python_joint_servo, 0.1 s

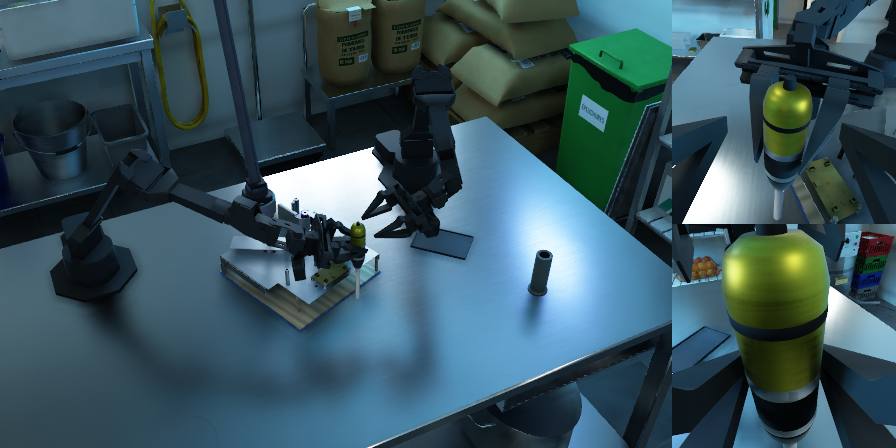R joints 46 35 69 77 26 95, 479 80 203, 29 90 -31, 95 -30 1, 34. L joints 21 22 79 73 69 85, 480 109 253, -5 -94 -34, -100 5 0, 66. Camera 1635 -504 1308, -71 32 -63, 42 91 -1
right.servo_j([0.795, 0.614, 1.198, 1.339, 0.452, 1.665])
right.gripper.move(0.034)
left.servo_j([0.375, 0.389, 1.385, 1.271, 1.203, 1.480])
left.gripper.move(0.066)

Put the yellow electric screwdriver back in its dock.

right.gripper.move(0.029)
left.servo_j([0.409, 0.411, 1.371, 1.282, 1.171, 1.479])
